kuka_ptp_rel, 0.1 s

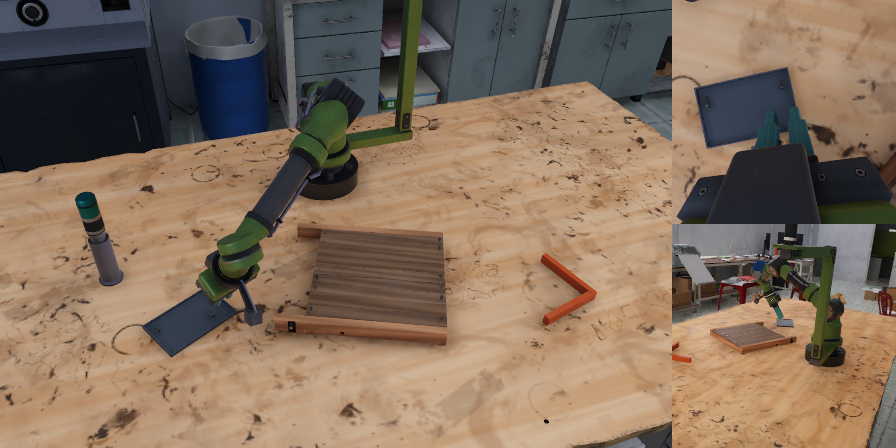R joints 7 60 -43 69 -17 93 84, 366 -306 56, -48 -17 -86, -42 91 5, 15. Camera 1163 -335 857, -74 23 -64, 30 95 0

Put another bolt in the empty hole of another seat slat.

PTP_REL {A1 0.70, A2 2.10, A3 -0.43, A4 -2.69, A5 -1.32, A6 2.28, A7 0.24}
